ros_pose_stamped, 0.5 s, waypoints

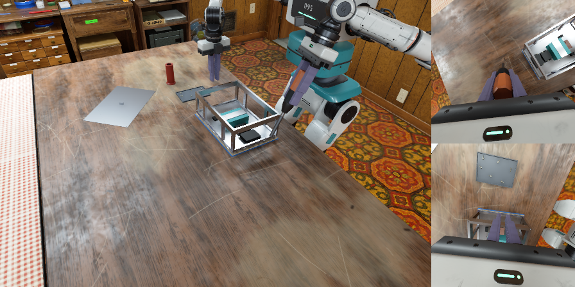R 509 -110 902, 0 3 -100, -100 -3 0, 13. L 498 371 1059, 40 0 -91, -31 -94 -14, 34. Base. Camera 1041 936 1522, -35 -68 -65, -89 46 0
right_pose: {position: {x: 0.5091, y: -0.1103, z: 0.9019}, orientation: {x: -0.717, y: 0.697, z: 0.010, w: 0.013}}
right_gripper: {position: 0.0131}
left_pose: {position: {x: 0.4985, y: 0.3707, z: 1.0586}, orientation: {x: -0.964, y: 0.171, z: -0.203, w: 0.034}}
left_gripper: {position: 0.0338}
base: {forward: 0.0000, left: 0.0000, turn_left: 0.000}

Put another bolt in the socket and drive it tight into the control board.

right_pose: {position: {x: 0.5063, y: -0.2349, z: 0.8834}, orientation: {x: -0.710, y: 0.703, z: 0.024, w: 0.022}}
right_gripper: {position: 0.0091}
left_pose: {position: {x: 0.4980, y: 0.3705, z: 1.0600}, orientation: {x: -0.963, y: 0.170, z: -0.204, w: 0.035}}
left_gripper: {position: 0.0238}
base: {forward: -0.0001, left: 0.0000, turn_left: 0.000}
